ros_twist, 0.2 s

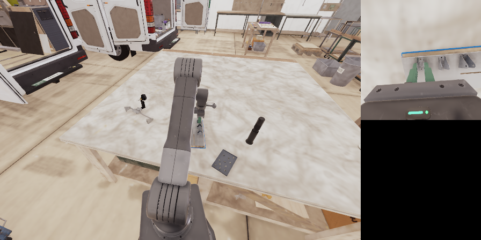R 628 -247 42, 0 0 -100, -98 18 0, 16. Base. Camera -86 -12 736, 72 -10 -68, -13 -99 0

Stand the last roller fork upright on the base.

twist: {linear: {x: 0.000, y: 0.000, z: 0.000}, angular: {x: 0.00, y: 0.00, z: 0.00}}
gripper: {position: 0.028}
cmd_vel: {linear: {x: 0.000, y: 0.000}, angular: {z: 0.00}}
